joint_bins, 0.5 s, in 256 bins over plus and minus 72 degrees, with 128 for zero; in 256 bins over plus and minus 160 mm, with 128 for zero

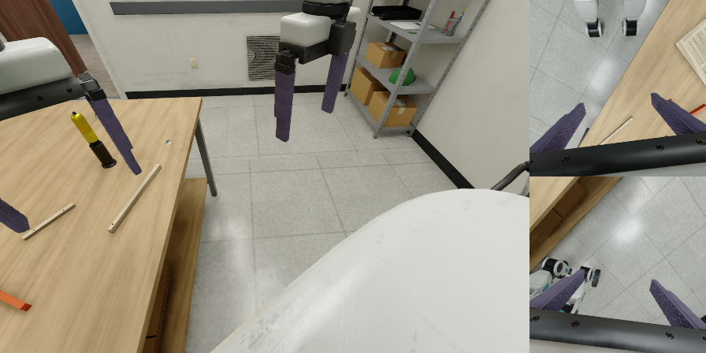R joints -18 122 34 109 -57 91 -152, 376 -342 315, 0 0 -100, 11 -99 0, 128. L joints 121 15 -98 85 -61 93 -105, 439 28 314, 0 0 -100, -11 99 0, 128. Torso joints 330. Base. Head -38 46. Camera 133 -49 540, 55 -43 -72, -62 -79 0

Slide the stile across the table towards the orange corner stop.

124 132 130 125 130 125 126 255 128 132 128 131 128 129 130 255 128 143 130 159 128 128
